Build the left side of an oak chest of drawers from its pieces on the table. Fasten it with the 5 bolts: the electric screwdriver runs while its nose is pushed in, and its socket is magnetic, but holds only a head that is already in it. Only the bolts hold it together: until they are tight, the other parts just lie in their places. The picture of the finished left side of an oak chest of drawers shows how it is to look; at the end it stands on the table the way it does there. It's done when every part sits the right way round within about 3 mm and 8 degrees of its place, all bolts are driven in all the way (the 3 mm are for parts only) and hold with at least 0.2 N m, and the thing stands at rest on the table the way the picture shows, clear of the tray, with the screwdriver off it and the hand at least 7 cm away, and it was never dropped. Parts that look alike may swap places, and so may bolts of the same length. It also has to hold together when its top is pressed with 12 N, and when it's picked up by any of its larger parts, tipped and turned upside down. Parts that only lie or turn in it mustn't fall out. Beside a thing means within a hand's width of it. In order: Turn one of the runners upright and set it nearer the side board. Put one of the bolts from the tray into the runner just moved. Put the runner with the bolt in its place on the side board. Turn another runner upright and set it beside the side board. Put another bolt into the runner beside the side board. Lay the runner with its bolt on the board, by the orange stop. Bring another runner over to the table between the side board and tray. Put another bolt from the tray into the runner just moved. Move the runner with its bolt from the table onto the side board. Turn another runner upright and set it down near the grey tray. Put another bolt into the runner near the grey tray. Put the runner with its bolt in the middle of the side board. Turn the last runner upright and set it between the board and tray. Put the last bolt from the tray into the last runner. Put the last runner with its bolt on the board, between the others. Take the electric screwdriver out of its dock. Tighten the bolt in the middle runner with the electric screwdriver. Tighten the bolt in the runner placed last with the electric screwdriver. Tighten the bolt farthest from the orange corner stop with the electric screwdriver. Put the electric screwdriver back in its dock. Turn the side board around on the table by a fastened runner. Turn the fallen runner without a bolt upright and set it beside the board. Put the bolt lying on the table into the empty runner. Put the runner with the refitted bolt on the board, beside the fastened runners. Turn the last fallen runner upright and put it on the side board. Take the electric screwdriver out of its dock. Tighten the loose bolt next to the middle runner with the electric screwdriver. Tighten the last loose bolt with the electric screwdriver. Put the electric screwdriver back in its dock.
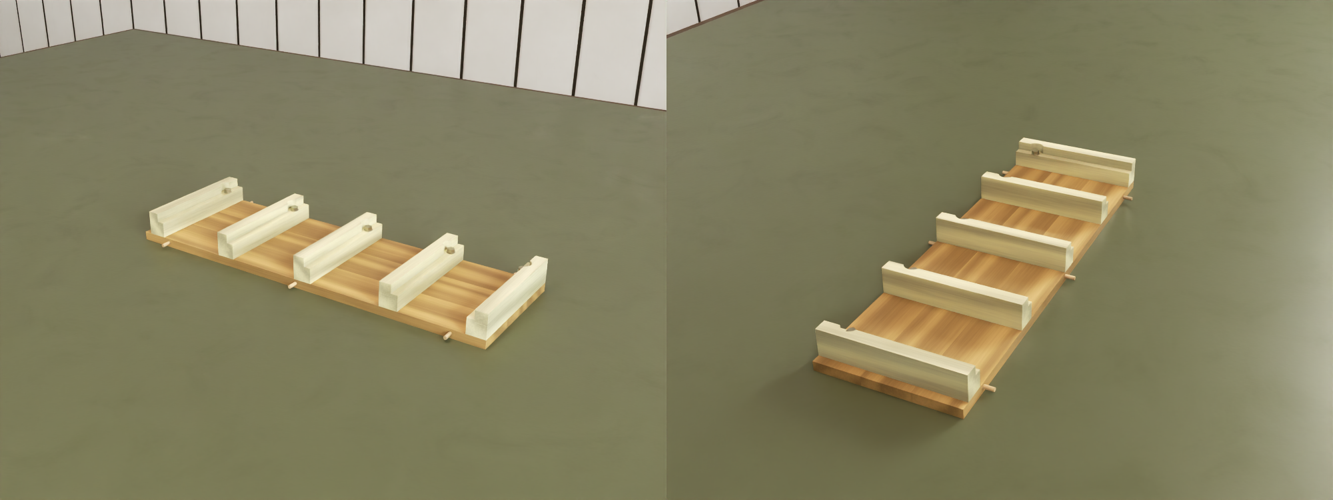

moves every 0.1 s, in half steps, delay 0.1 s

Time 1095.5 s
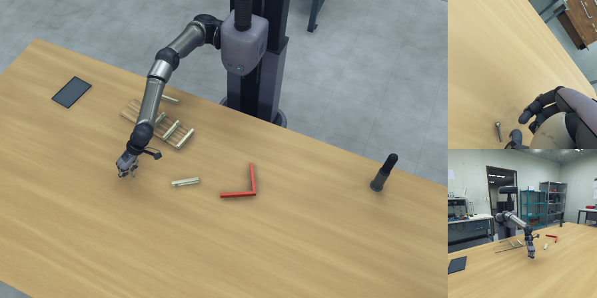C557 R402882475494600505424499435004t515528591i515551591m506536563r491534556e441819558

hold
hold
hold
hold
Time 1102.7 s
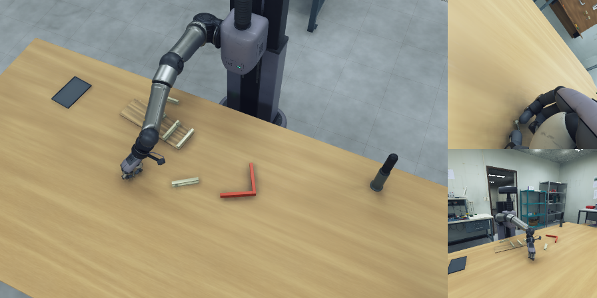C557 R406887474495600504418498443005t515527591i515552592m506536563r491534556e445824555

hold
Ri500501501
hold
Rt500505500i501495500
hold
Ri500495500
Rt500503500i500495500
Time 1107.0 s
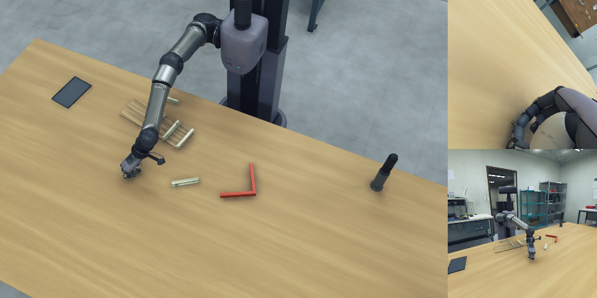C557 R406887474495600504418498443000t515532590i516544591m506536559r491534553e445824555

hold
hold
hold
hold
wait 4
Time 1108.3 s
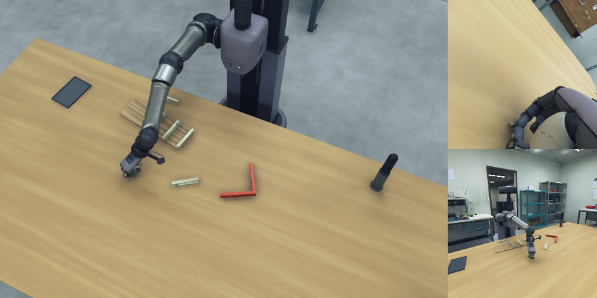C557 R406884474495600504417499444000t515532591i516543591m506536559r491534553e445822555

R504454531502544501500
R506462545502556501500
R506470555502564501500
R506478562500568500500
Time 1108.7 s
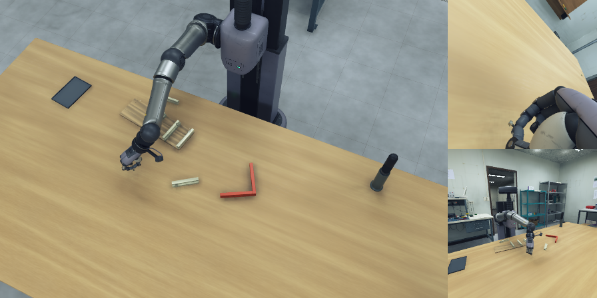C557 R407878479497600506406499466000t515532590i516544592m506536559r491534553e448817555

R506486565500570500500
R507492568500572500500
R507496568502572501500
R508500569502572501500
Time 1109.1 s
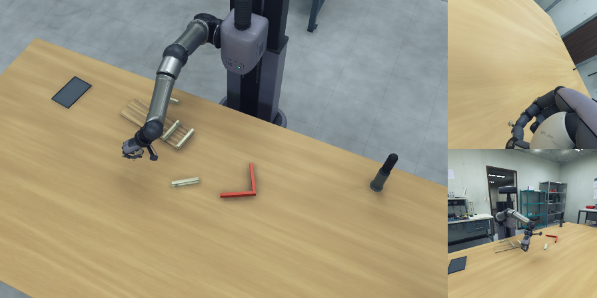C557 R408876489499600506400499505000t515532590i516544592m506536559r491534553e450813556

R507504568503570500500e492496504
R505508566501570498500
R502512564501568498500
R501516558500564500500
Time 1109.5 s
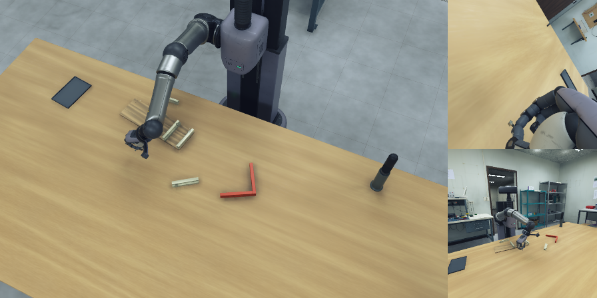C557 R410877500503600507410499543000t515532590i516544592m506536559r491534553e448812556

R502518554502560501500
R504520545502552501500
R504524538503544500500
R504524528501536498500
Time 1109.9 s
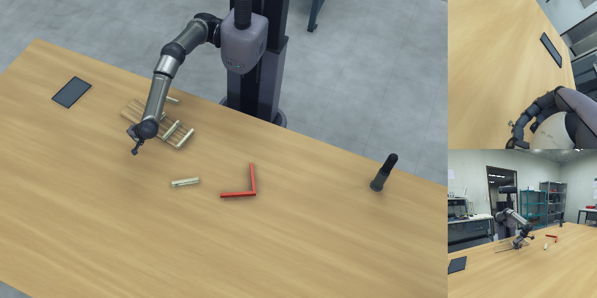C557 R411881508505600506431499572000t515532590i516544592m506536559r491534553e447814557

R504524518500528500500
R503518512500520500500
hold
hold
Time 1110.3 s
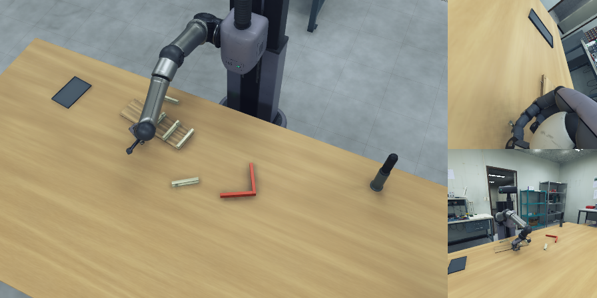C557 R411884510506600506441499581000t515532590i516544592m506536559r491534553e445816556

R503500502500502500500t499501500
hold
hold
Ri500498499
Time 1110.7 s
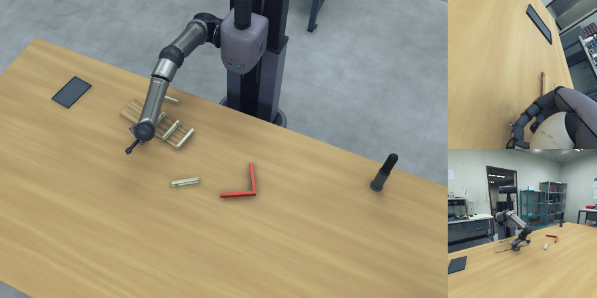C557 R411884511506600506442499581000t514533591i516544592m506536559r491534553e445817556

R502500501t500502499
R500504500499500502500
R499510502
R499512502
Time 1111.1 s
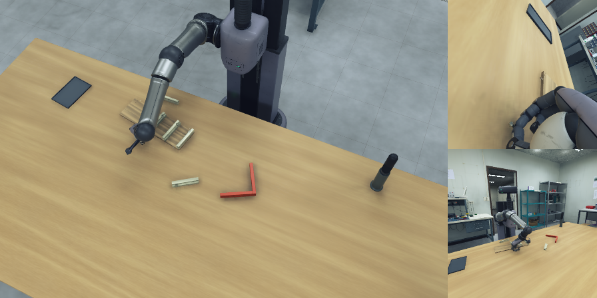C557 R411885511506600505442499581000t514533591i516544592m506536559r491534553e445817556

R500510500
R500506500
Rt500501500i500499499
R500502500t500501500i500499500
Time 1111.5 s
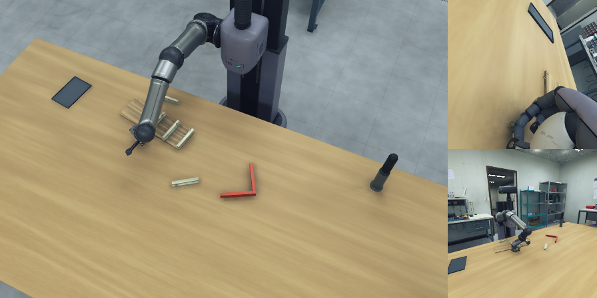C557 R411887511505600505442499581000t514532591i516544592m506536559r491534553e445818556

Rt500499500i500501500
Rt501497500i500502500
Rt500496500i499504500
Rt500495500i499507500
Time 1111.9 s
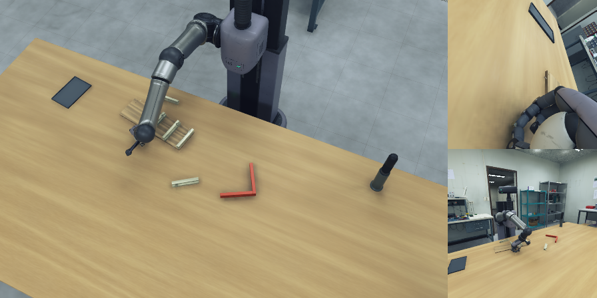C557 R411887511505600505442499581000t514531591i516545592m506536559r491534553e445818556

Rt500497500i499507500m500500502r500500501
Ri499506500r500500502
hold
Ri500501500m499500502
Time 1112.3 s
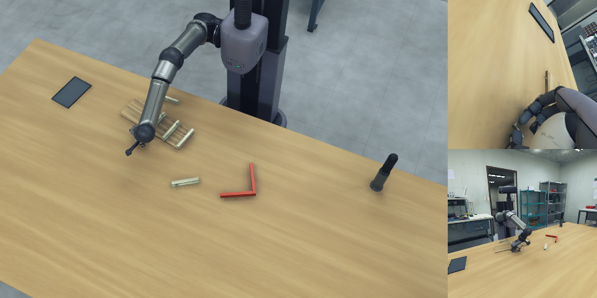C557 R411887511505600505442499581005t514527591i515553592m506536561r491534554e445818556

Ri500499500r500500501
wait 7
R503488500
R503476502
R502468501
R503468502
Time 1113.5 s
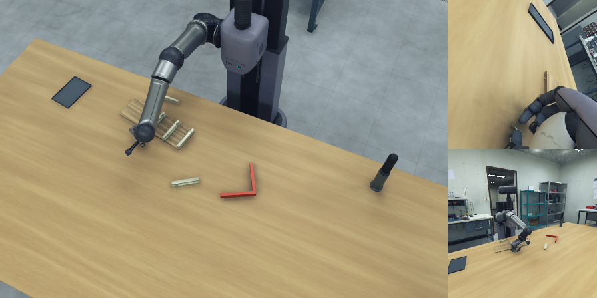C557 R411884510505600505442499581004t514527591i515552592m505536562r491534555e445817556

R502476501
hold
hold
hold
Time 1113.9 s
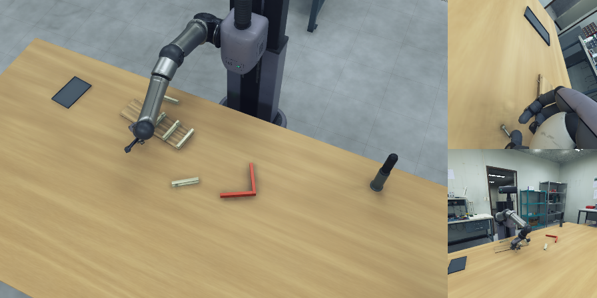C557 R411882511505600505442499581004t514527591i515552592m505536562r491534555e446815557

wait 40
R502496501
R502486501
R502470501e496474502
R503450502e496454502
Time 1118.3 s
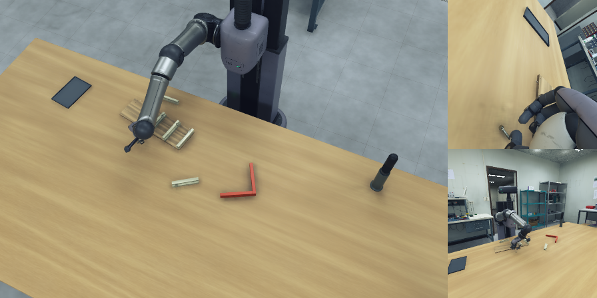C557 R411879510505600505442499581004t514527591i515552592m505536562r491534555e446814557

R503434502e496436502
R503424502e497424500
R502420501e498418499
R502418501e500416497
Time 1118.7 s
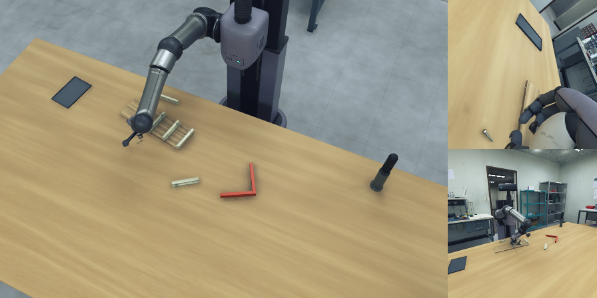C557 R411869511505600505442499581004t514527591i515552592m505536562r491534555e445803557

R503424500e498420496
R503436500e496430495
R501454498e495446494
R500474500
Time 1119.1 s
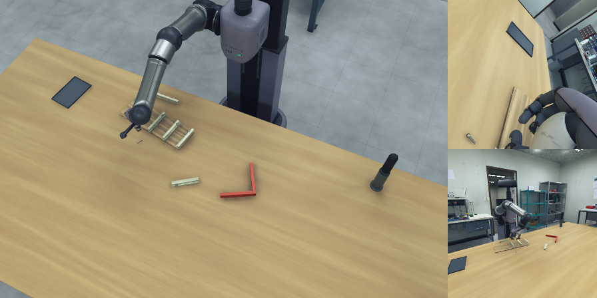C557 R411857511505600505442499581004t514527591i515552592m505536562r491534555e446793558

hold
hold
hold
hold
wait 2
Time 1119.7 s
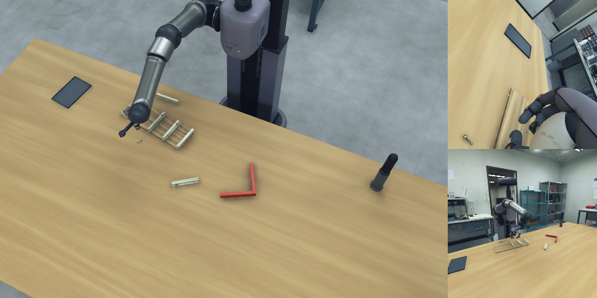C557 R411857511505600505442499581004t514527591i515552592m505536562r491534555e445792557

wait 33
R502496501
R502484501499492502500
R502472501499484502500
R504460501498472503500
R504456501498460503500
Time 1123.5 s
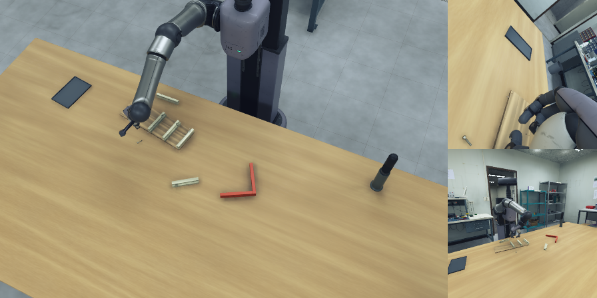C557 R410854511505600505437499578004t514527591i515552592m505536562r491534555e446787559

R504456501495448504500
R502464501494440505500
R502472501494434505500
R500482500492430504500e498436549
